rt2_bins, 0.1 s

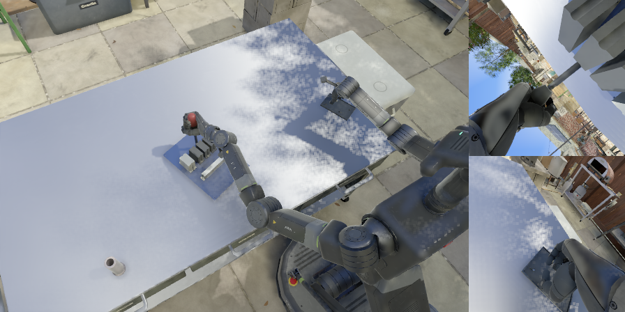R 641 -304 42, 3 10 -99, 59 -81 -6, 2, tips 17 34 106, 18 60 107, 6 43 74, -10 40 66, -21 39 59. L 769 427 159, 49 86 -15, -84 51 18, 0, tips 35 -63 103, 20 -36 70, 5 -35 70, -9 -30 65, -21 -29 64. Base. Camera 28 654 1244, 41 -28 -87, -50 -86 4

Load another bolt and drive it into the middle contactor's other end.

0 128 128 128 128 128 128 249 128 128 128 128 128 128 128 128 128 128 128 128 128 128 128 128 128 127 128 128 128 255 128 128 128 128 128 128 128 128 128 128 128 128 128 128 128 128 128 128
